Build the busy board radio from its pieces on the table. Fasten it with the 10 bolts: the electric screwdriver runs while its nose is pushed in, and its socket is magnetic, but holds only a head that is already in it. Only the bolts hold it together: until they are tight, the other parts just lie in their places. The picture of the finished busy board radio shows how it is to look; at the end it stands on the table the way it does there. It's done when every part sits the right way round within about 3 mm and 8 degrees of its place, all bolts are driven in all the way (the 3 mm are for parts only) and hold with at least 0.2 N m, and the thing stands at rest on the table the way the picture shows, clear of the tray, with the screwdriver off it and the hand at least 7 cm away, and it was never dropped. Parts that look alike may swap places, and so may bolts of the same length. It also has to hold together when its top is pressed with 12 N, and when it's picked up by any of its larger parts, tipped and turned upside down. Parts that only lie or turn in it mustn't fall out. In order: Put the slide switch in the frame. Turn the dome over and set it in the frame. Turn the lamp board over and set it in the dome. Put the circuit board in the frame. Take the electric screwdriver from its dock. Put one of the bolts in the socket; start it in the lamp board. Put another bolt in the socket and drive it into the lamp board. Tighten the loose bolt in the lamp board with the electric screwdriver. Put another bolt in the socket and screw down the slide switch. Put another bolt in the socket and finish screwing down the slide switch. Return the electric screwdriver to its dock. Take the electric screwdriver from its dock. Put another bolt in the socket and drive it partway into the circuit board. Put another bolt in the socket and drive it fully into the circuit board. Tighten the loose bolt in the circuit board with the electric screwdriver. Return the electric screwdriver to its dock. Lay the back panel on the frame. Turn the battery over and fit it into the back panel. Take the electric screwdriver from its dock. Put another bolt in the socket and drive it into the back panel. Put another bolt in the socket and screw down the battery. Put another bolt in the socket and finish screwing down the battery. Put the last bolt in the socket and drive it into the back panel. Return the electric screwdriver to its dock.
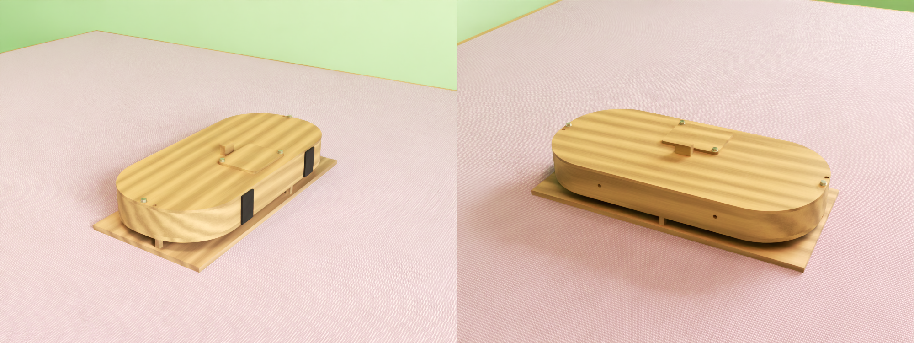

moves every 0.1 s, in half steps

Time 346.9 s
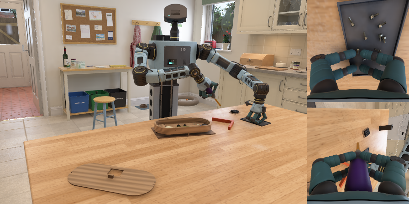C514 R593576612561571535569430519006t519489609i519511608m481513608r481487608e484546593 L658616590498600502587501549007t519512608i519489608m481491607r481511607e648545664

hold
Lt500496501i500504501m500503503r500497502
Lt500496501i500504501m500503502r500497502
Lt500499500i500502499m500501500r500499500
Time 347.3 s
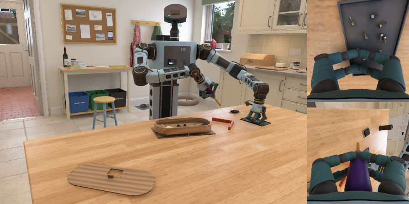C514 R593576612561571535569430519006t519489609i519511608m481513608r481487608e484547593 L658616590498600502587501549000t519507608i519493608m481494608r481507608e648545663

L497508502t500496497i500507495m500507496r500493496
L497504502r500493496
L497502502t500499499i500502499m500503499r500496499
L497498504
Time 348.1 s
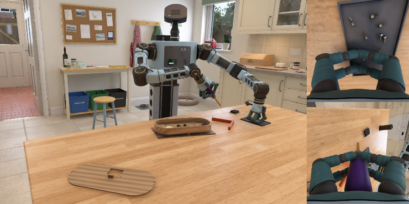C514 R593576612561571535569430519006t519489609i519511608m481513608r481487608e484547593 L658616590498600502587501549000t519505607i519495607m481495608r481506608e648545664

Lt500497498i500505497m500506496r500493496
L498494501t500497498m500507496
L497492502t500496497i500507495m500508495r500492495
L497490502m500508494r500492494
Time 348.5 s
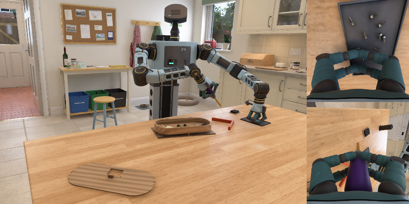C514 R593576612561571535569430519006t519489608i519511608m481513608r481487608e484547593 L658616590498600502587501549000t519505608i519495608m481495608r481506608e648545664

L498486501t500495497i500508495m500509494r500491494
L498480501t500495496i500508494m500509493r500490493
L498474501m500510492
L497472502t500494496i500509493r500489492
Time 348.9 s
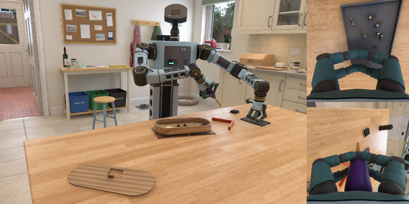C514 R593576612561571536569430519006t519489608i519511608m481513608r481487608e484547593 L658613590498600502587501549000t519505608i519496608m481495608r481505608e649544664

L498476501t500494495i500510492m500511491r500489491
L498480501t500493495
Lt500493494i500511491m500512490r500488490
L498492501
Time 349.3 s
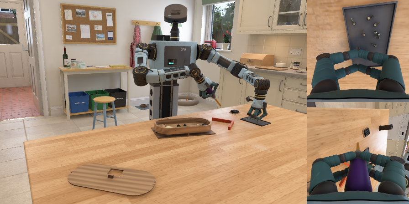C514 R593576612561571536569430519006t519489608i519511608m481513608r481487608e484547593 L658609590498600502587501549000t519505608i519496608m481495608r481505608e650543665

Lt500492494i500512490m500513489r500487489
Lt500492493i500512489
Lr500487488
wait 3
R496496500
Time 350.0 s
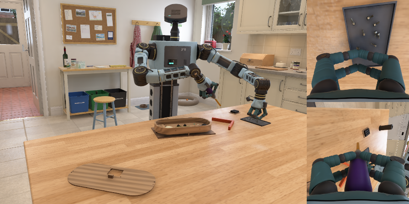C514 R593576612561571535569430519006t519489609i519511608m481513608r481487608e484547593 L658609590498600502587501549000t519505608i519496608m481495608r481505608e650543664

R495494498 L495498503498496501500
R491490496 L492496507498494501500
R489488497 L489496513497488504500
R486488496 L486496519498480508500
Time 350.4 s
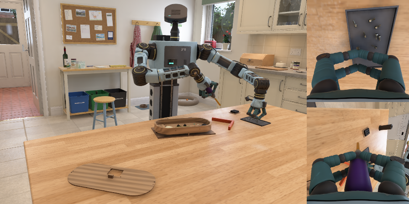C514 R592575611561571535569430519006t519489608i519511608m481513608r481487608e483546593 L657609591496600501585503552000t519505608i519496608m481495608r481505608e650543666

R487488498497502499500 L480496525496472514500
R489488497 L474496531495466516500e516498541
R489488497 L469496538495458519500
R491490496 L464494543495452524500
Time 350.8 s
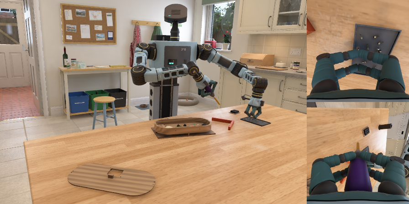C514 R590574611562571534569430519006t519489608i519511608m481513608r481487608e481545593 L653609595489599497574510566000t519505608i519496608m481495608r481505608e653543673

R493494499 L459494546494448526500
R498498501 L457498547496446530500
R502502503 L455500546499446531500
R503504505 L455500546502446531500
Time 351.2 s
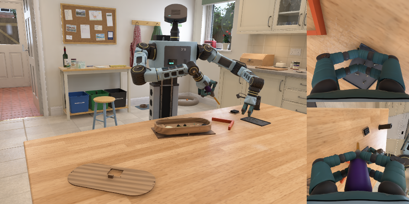C514 R590573610562571534569430519006t519489608i519511608m481513608r481487608e481545593 L646608602475596489547522585000t519505608i519496608m481495608r481505608e656543685

R501504506 L454498549502448533500
R501502506i500486486 L453498552505448534500
R500502504 L452498550506448536500
R502502503 L451500548507450537500
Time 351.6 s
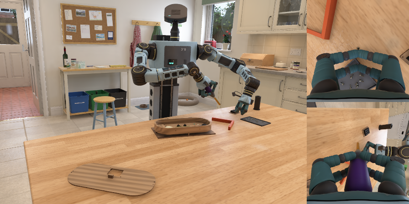C514 R591574611562571534569430519006t519489608i519511608m481513608r481487608e482546593 L638608611462591481514526596000t519505608i519496608m481495608r481505608e658540695

R502504503 L450500546509452536500
R502504503 L449500547512452537500
R502504503 L446498546513454539500
R502504503 L446496546513456539500
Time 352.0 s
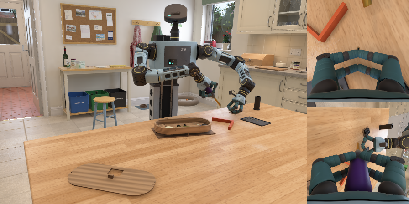C514 R592576612562571534569430519006t519489608i519511608m481513608r481487608e482546593 L628608619449581473477518596000t519505608i519496608m481495608r481505608e659534704

L452496541513460536500
R499502503 L459498537513464532500
R498500501 L464498530510472526500
L470498524507478521500
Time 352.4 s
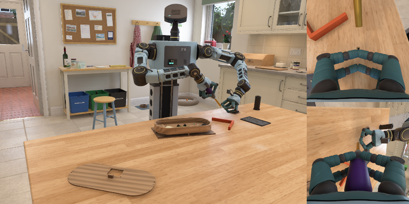C514 R592576612562571534569430519006t519489608i519511608m481513608r481487608e483547593 L621608625441574467456505590000t519505607i519496608m481495608r481505608e660528708

R498498501 L477498515506486515500
Rm500484487 L483498510504490511500
R499498503
hold
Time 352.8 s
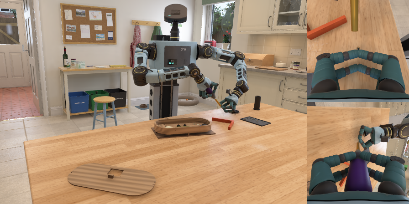C514 R593576612562571534569430519006t519489608i519511608m481513608r481487608e483547593 L619608627438571465451500587000t519505607i519496608m481495608r481505608e660526709

hold
Lt500493494
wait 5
R499500503
R502504508
R508508514
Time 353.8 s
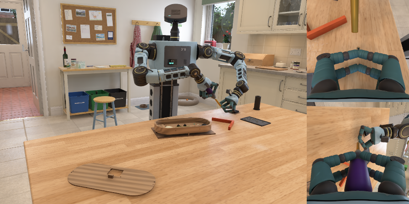C514 R593577612562571534569430519006t519489608i519511608m481513608r481487608e484547593 L619608627438570465451500587000t519505607i519496608m481495608r481505608e660527709

R513512520
R514514522
R513514518
R507510512
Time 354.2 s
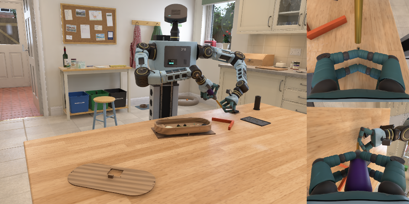C514 R595579615562571534569431519006t519489608i519511608m481513608r481487608e486548594 L619608627438570465451500587000t519505607i519496608m481495608r481505608e660527709

hold
R500502504
hold
R501500502487486493500 L499496503
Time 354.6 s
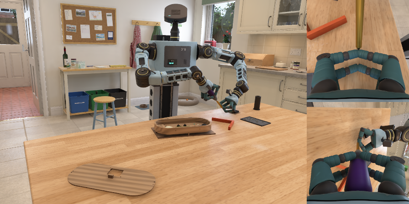C514 R597581616562571534569430519006t519489608i519511608m481513608r481487608e487549595 L619608627438570465451500587000t519505607i519496608m481495608r481505608e660527709

R500500500466460480500
R498500501447438470500
R498500501439430465500e501486493 L497498502
R498498501449442471500
